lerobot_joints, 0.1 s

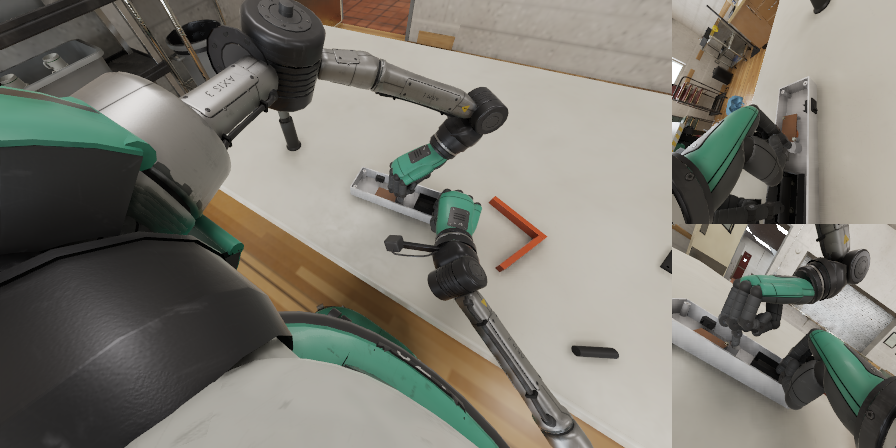R joints 20 24 -58 115 -35 -54 67, 466 44 38, 52 22 -82, 81 17 56, 0, tips 21 44 80, 17 49 125, 6 43 74, -10 40 66, -22 38 60. L joints 96 19 -111 74 -79 104 -1, 466 131 37, -10 -9 -99, 61 -80 2, 0, tips 21 -44 80, 17 -50 125, 6 -44 74, -10 -40 66, -22 -39 59. Torso joints 221. Base. Head 35 54. Camera 121 42 493, 35 34 -87, 57 -82 -9
{"right_j1.pos": 19.7, "right_j2.pos": 23.5, "right_j3.pos": -57.8, "right_j4.pos": 115.3, "right_j5.pos": -35.4, "right_j6.pos": -53.6, "right_j7.pos": 66.5, "right_grip.pos": 0, "right_thumb_x.pos": 20.9, "right_thumb_y.pos": 44.1, "right_thumb_z.pos": 80.4, "right_index_x.pos": 17.0, "right_index_y.pos": 48.8, "right_index_z.pos": 124.6, "right_middle_x.pos": 6.1, "right_middle_y.pos": 43.5, "right_middle_z.pos": 74.1, "right_ring_x.pos": -9.9, "right_ring_y.pos": 40.1, "right_ring_z.pos": 66.5, "right_little_x.pos": -22.2, "right_little_y.pos": 38.2, "right_little_z.pos": 59.5, "left_j1.pos": 95.9, "left_j2.pos": 19.3, "left_j3.pos": -110.6, "left_j4.pos": 74.4, "left_j5.pos": -78.9, "left_j6.pos": 104.3, "left_j7.pos": -0.8, "left_grip.pos": 0, "left_thumb_x.pos": 20.8, "left_thumb_y.pos": -43.8, "left_thumb_z.pos": 80.3, "left_index_x.pos": 16.8, "left_index_y.pos": -49.9, "left_index_z.pos": 125.1, "left_middle_x.pos": 6.2, "left_middle_y.pos": -43.7, "left_middle_z.pos": 74.0, "left_ring_x.pos": -9.8, "left_ring_y.pos": -39.8, "left_ring_z.pos": 65.7, "left_little_x.pos": -22.5, "left_little_y.pos": -39.0, "left_little_z.pos": 59.3, "t1.pos": 220.8, "forward.pos": 0.0, "left.pos": 0.0, "turn_left.pos": 0.0, "pan.pos": 35.3, "tilt.pos": 54.0}

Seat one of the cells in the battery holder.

{"right_j1.pos": 19.9, "right_j2.pos": 23.4, "right_j3.pos": -57.9, "right_j4.pos": 114.9, "right_j5.pos": -35.4, "right_j6.pos": -53.5, "right_j7.pos": 66.5, "right_grip.pos": 0, "right_thumb_x.pos": 20.8, "right_thumb_y.pos": 44.6, "right_thumb_z.pos": 80.8, "right_index_x.pos": 16.1, "right_index_y.pos": 45.3, "right_index_z.pos": 122.5, "right_middle_x.pos": 6.0, "right_middle_y.pos": 43.3, "right_middle_z.pos": 74.8, "right_ring_x.pos": -9.9, "right_ring_y.pos": 40.1, "right_ring_z.pos": 66.4, "right_little_x.pos": -22.2, "right_little_y.pos": 38.2, "right_little_z.pos": 59.4, "left_j1.pos": 95.4, "left_j2.pos": 19.3, "left_j3.pos": -110.9, "left_j4.pos": 74.1, "left_j5.pos": -79.0, "left_j6.pos": 104.0, "left_j7.pos": -1.0, "left_grip.pos": 0, "left_thumb_x.pos": 20.7, "left_thumb_y.pos": -44.1, "left_thumb_z.pos": 80.2, "left_index_x.pos": 15.0, "left_index_y.pos": -62.8, "left_index_z.pos": 126.8, "left_middle_x.pos": 6.4, "left_middle_y.pos": -43.0, "left_middle_z.pos": 73.8, "left_ring_x.pos": -9.9, "left_ring_y.pos": -39.9, "left_ring_z.pos": 64.9, "left_little_x.pos": -22.0, "left_little_y.pos": -39.0, "left_little_z.pos": 59.4, "t1.pos": 220.4, "forward.pos": 0.0, "left.pos": 0.0, "turn_left.pos": 0.0, "pan.pos": 35.2, "tilt.pos": 54.0}
